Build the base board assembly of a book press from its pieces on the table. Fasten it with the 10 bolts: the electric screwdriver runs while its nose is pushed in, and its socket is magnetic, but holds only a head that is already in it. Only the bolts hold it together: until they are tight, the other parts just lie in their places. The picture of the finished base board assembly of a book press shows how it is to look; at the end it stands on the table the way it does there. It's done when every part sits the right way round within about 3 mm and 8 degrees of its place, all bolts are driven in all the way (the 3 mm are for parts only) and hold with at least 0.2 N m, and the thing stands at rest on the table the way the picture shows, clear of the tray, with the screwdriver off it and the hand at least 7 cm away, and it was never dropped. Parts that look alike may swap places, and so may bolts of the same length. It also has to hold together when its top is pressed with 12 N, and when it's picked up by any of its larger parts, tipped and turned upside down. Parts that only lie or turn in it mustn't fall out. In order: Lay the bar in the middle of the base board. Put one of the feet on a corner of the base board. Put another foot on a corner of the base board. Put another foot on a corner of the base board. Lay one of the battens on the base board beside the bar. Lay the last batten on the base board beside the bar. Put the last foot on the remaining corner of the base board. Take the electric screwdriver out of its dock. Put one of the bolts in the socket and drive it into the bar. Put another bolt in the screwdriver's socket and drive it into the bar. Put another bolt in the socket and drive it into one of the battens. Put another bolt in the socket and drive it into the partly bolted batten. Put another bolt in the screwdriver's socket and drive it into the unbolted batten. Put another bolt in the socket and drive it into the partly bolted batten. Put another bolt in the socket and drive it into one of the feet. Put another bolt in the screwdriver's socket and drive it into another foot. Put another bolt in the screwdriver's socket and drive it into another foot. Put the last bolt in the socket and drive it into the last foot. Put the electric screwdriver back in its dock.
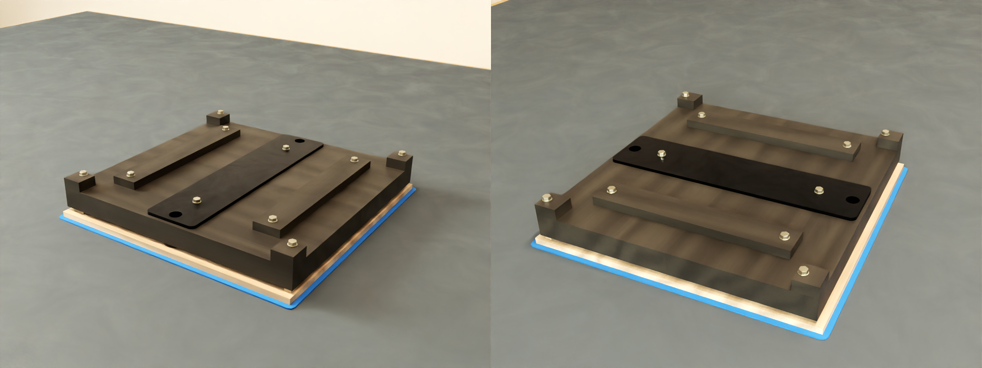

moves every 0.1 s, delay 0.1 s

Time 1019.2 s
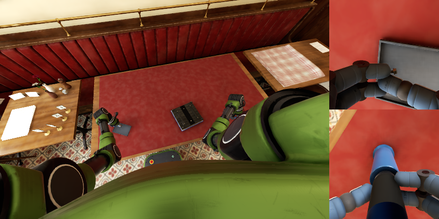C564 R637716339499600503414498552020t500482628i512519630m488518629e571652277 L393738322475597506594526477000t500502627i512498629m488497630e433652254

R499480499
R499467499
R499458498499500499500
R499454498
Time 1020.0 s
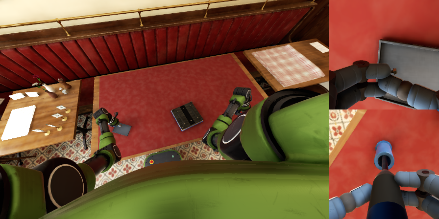C564 R637696339500600502414499552020t500482628i512519630m488518630e571652277 L393738322475597506594526477000t500502627i512498629m488497630e433652253

R498462498
R499474498
hold
hold
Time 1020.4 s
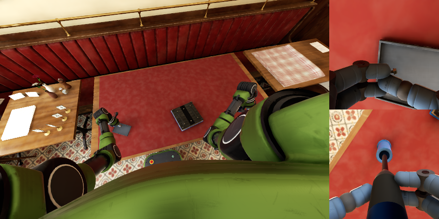C564 R637686338500600501414500552020t500482628i512519630m488518630e572652279 L393738322475597506594526477000t500502627i512498629m488497630e433652253

R500497499t500519488
hold
hold
Ri500485492
hold
hold
hold
hold
hold
Rm500486493
hold
hold
hold
hold
Rt500518488
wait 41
R491499498500499501500 L505496499501500498500
R479500498501499503500 L513492500503501496500
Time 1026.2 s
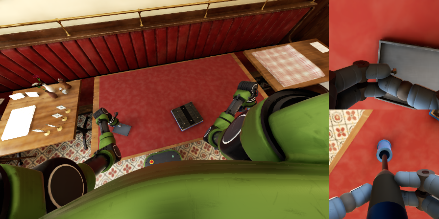C564 R637685338500600501414500552020t500482628i512519630m488518630e573652280 L393738322475597506594526477000t500502627i512498629m488497630e433652253

R463502496502498506500 L527489501505502491500
R449504495503498508500 L541489502507504486500
R440505495504497510500 L552490503509505482500
R435505494504497511500 L558491504510506480500m500504498
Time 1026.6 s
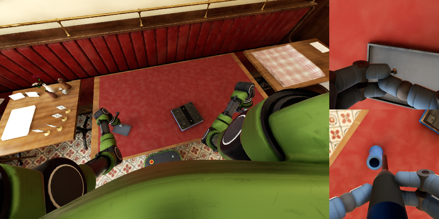C564 R625686338494600502414494550020t500482628i512519630m488518630e567654274 L402736323484598511595518476000t500502627i512498629m488497630e436653249

R433506494504497512500 L561492505511506479500
R433506494504496512500 L561492506511506479500
R432507494505496511500 L561493505511506479500
R432507494507496510500 L560493506511506479500
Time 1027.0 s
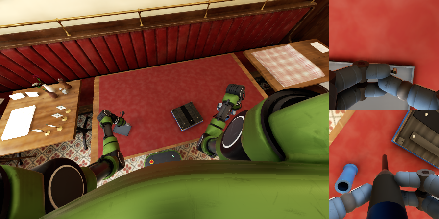C564 R608688336484599506413483547020t500482628i512519630m488518630e562655269 L418733325503598521596503471000t500502627i512498629m488497630e439654246

R433506493508496510500 L561493505511506479500
R433506493508497511500 L561494505511506478500
R434506493508497511500 L560494504511506478500
R434507493506496512500 L560495504511506479500
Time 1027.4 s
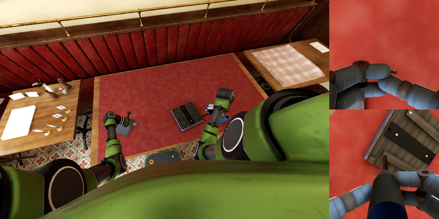C564 R587690335474596512414471542020t500482628i512519630m488518630e556656258 L438731328525591532593486465000t500502627i512498629m488497630e442655243

R434507494505496513500 L554495503509505481500
R434507494504496513500 L545496503508504484500
R434507495503496513500 L531497502506503489500
R434507495502496513500
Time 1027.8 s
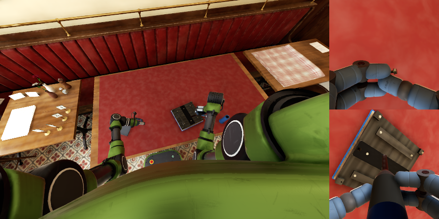C564 R566693333462591516417459536020t500482628i512519630m488518630e554656249 L455730330545580539586472457000t500502627i512498629m488497630e443655242

R434507495501496513500 L507499500502501497500
R433507494500497513500
R433507494500497512500
R434507494501497512500i500485493
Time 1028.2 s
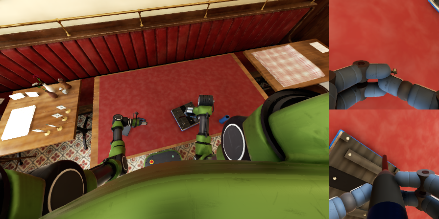C564 R543696331449585515422447532020t500482628i512519630m488518630e555656243 L460729331550577541584469455000t500502627i512498629m488497630e443655243

R434507495502496512500
R434507494503496512500
R434507494504497512500t500518489
R434506494504497512500
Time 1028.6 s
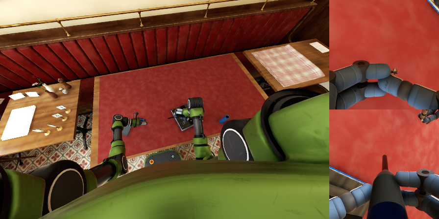C564 R525698329440579514427439529020t500482628i512519630m488518630e557655242 L460729331550576541584469455000t500502627i512498629m488497630e443655243

R434506494504497512500
R434506494504497512500
R440506495504497511500
R450505496503498509500t500517489
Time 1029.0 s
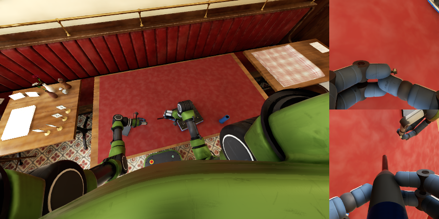C564 R502700327429569515434428524020t500482628i512519630m488518630e561655243 L460729331550576541584469455000t500502627i512498629m488497630e443655243

R465503498502498507500i500486493
R480501499 L501499499
hold
hold
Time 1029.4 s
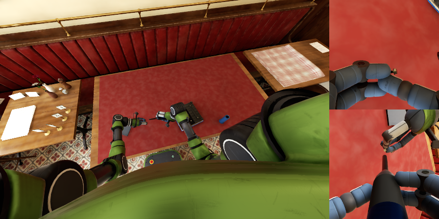C564 R492701326425564514439424521020t500482628i512519630m488518630e561656244 L460729331550576541584469455000t500502627i512498629m488497630e443655242

hold
hold
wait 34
R496502500495504501500 L498500500
R491507500488510502500 L496500501
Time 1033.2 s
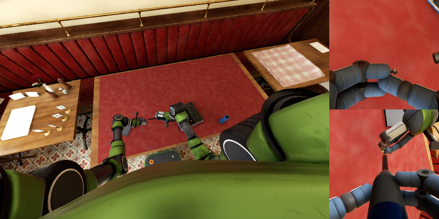C564 R491701327424564514440423521020t500482628i512519630m488518630e561656245 L460729331550576541584469455000t500502627i512498629m488497630e443655242

R486511501483515503500
R484513501481517504500 L497500501
R487510501484513503500t500517490
R493505500490508502500
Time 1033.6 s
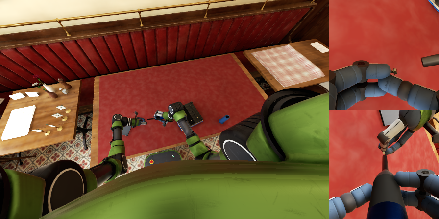C564 R487704327424564515445426539020t500482628i512519630m488518630e559656248 L459729331550576541584469455000t500502627i512498629m488497630e443655243

hold
hold
hold
R500499499
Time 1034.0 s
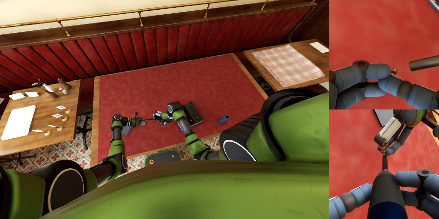C564 R486705327424564515449429549020t500482628i512519630m488518630e558656250 L459729331550576541584469455000t500502627i512498629m488497630e443655243

hold
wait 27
L501498499
L503496499
L505495499
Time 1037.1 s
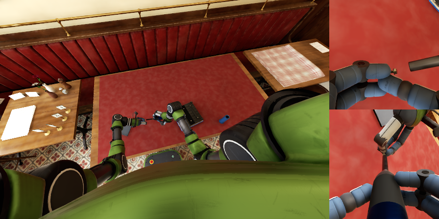C564 R485706327424564514449429549020t500482628i512519630m488518630e558656251 L459729331550576541584469455000t500502627i512498629m488497630e443655243

L506494499
L505495499
L504495499
L503496499
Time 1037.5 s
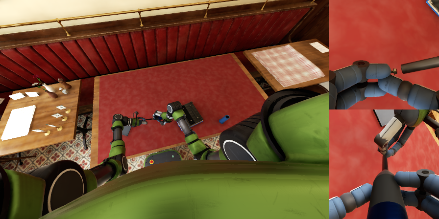C564 R485705327424564514449429549020t500482628i512519630m488518630e558656251 L460728331550577540584469455000t500502627i512498629m488497630e444655242

L503496498
Rm500487492 L503497498
L503497498
hold
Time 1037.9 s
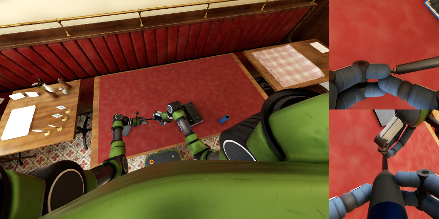C564 R485706327424564514449429549020t500482628i512519630m488518630e558656251 L461727331550577540584469455000t500502627i512498629m488497630e444655241

L502498499t500497499i500503499m500503498
Li500502499
Lt500498499
Lt500501500i500500499m500501499
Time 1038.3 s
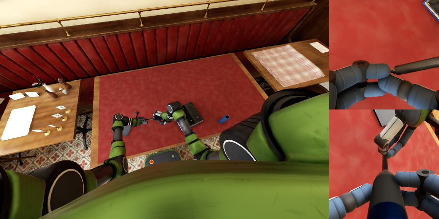C564 R485705327424564514449429549020t500482628i512519630m488518630e558656251 L462726331550576541584469455000t500502628i512498630m488497630e444655241

Lt500500499
Lt500498499i500502499m500503498
Lt500494496i500505497m500506496
Lt500493495i500506496m500507496
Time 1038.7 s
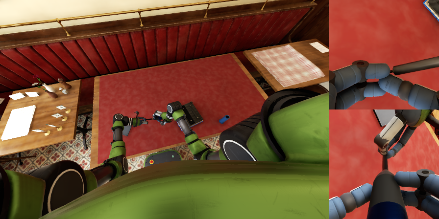C564 R485706327424564514449429549020t500482628i512519630m488518630e558656251 L462726331550576541584469455000t500503628i512497630m488497630e444656241

Lt500495497i500504497m500505497
Lt500496498i500503498m500504498
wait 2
Lt500497499m500503499
Lt500498499i500502499m500502499
Lt500499499
Lt500499500i500501500m500501499
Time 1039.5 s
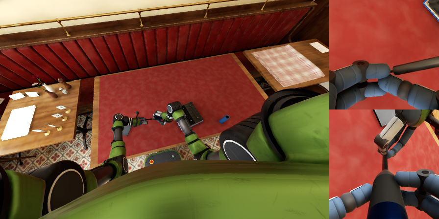C564 R485706327424564514450429549020t500482628i512519630m488518630e558656251 L462726331550576541584469455000t500502628i512498630m488497631e444656241

hold
Lt500498499i500501499m500502498
Lt500499500i500500499m500501499
Lt500501500
hold
L501499499
Lt500499500i500501499m500502499
L500500499t500499500
L498502500m500501499
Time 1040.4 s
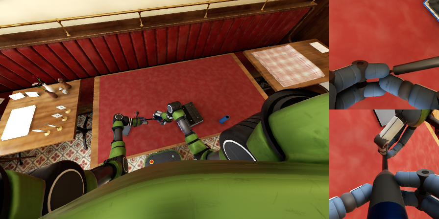C564 R485705327424564515449429549020t500482628i512519630m488518630e558656251 L462726331550576541584469455000t500503628i512497630m488496630e444656241

L495504500t500501501
L492506501i500500499
L491507501m500501500
L490508501
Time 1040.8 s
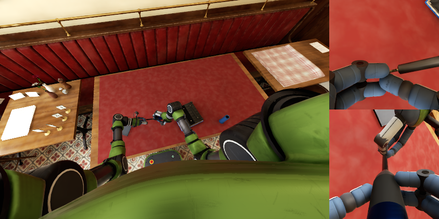C564 R485706327424564514449429549020t500482628i512519630m488518630e558656251 L460728331550576541584469455000t500504628i512496630m488496630e444655242

L492507501i500500501
L494505500i500500501
Lm500500499
hold
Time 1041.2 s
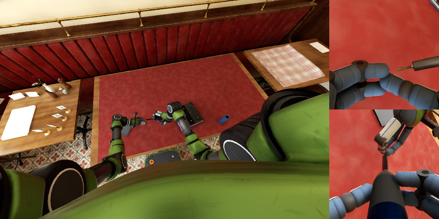C564 R485705327424564514449429549020t500482628i512519630m488518630e558656251 L458730332550576541584469455000t500504629i512497630m488496631e443655244

hold
hold
hold
hold
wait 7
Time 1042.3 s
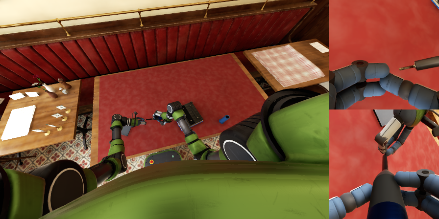C564 R485706327424564514449429549020t500482628i512519630m488518630e558656251 L458730332550576541584469455000t500504629i512497630m488496631e442655245

hold
hold
hold
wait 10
R501499499500501500500
